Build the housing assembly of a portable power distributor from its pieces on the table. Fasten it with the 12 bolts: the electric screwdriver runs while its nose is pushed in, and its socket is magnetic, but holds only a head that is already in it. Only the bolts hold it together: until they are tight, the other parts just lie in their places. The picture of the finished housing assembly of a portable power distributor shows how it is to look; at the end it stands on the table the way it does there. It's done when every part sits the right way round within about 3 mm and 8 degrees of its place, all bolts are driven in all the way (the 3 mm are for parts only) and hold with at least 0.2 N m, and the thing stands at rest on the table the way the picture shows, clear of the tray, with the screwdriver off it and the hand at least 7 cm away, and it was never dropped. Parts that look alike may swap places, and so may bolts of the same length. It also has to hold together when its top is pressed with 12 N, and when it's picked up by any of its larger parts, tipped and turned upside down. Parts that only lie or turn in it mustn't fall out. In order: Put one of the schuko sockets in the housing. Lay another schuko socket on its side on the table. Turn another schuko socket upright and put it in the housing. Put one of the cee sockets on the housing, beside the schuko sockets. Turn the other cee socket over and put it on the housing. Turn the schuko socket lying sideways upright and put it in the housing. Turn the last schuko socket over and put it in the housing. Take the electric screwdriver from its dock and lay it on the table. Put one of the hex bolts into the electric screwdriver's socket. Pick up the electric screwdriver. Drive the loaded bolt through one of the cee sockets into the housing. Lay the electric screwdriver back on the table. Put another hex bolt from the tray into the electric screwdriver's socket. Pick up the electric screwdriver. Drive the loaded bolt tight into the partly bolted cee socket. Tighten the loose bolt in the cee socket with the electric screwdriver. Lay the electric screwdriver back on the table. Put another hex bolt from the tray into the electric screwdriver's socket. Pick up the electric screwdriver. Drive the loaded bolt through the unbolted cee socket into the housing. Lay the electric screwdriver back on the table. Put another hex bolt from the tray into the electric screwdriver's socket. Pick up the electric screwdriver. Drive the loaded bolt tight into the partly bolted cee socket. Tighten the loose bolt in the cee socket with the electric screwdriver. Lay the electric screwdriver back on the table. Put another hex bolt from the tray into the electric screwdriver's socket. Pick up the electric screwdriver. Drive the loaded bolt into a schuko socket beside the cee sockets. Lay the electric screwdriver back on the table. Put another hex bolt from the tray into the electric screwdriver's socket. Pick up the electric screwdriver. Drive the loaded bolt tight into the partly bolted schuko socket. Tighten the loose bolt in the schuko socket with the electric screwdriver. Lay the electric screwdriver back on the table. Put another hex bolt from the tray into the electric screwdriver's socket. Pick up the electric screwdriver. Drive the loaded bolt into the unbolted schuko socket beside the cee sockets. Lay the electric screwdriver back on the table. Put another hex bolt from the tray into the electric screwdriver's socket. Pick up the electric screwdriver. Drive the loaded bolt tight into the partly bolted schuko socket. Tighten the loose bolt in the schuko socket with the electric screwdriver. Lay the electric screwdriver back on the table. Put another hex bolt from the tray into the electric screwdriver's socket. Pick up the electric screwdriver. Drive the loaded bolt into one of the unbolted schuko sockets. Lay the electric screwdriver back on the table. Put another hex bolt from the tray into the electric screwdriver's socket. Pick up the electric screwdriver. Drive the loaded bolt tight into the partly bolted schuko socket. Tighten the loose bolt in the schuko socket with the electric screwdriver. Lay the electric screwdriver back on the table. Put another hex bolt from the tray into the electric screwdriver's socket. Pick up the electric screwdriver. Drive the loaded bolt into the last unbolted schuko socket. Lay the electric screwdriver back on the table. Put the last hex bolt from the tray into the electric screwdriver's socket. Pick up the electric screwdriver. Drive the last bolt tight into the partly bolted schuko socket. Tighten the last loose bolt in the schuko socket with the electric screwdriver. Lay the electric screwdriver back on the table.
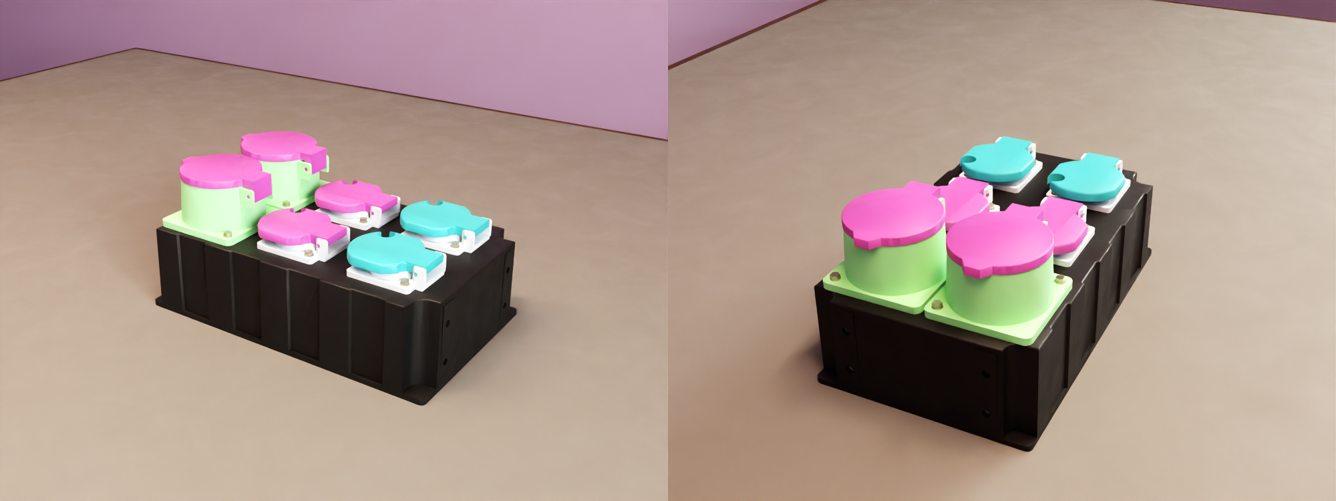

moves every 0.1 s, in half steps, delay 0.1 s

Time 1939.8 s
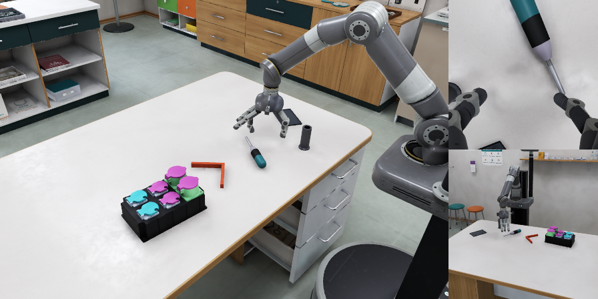C535 R545711589498600499404498529105t500431677i530624657m500558678r470625657e603583533

R531508588500546503500t500509500m500488495
R531508588500548503500t500509500m500488490
R534508591503548503500t500509499m500487483
R534508591503548503500t500509500m500489487
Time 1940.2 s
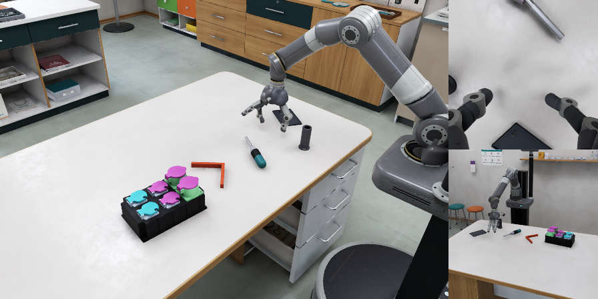C535 R552713608496600500422497562079t500440676i530624657m500543673r470625657e602589540

R534510591502548504500t500509499m500489493
R532512592502548504500t500512492m500490498
R531510591503548503500t500512487m500487499
R532510587503546503500t500512484m500487500
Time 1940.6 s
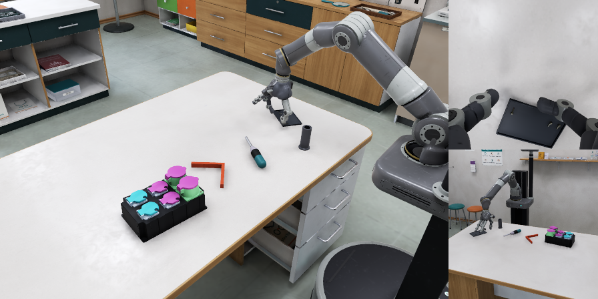C535 R559715629494600503450495586054t500452674i530624657m500528661r470625657e601596550

R533510585503544503500t500511488m500489500
R532512577503538503500t500509494m500495500
R525518560503530503500t500507498m500496500
R515522538502520501500t500505500
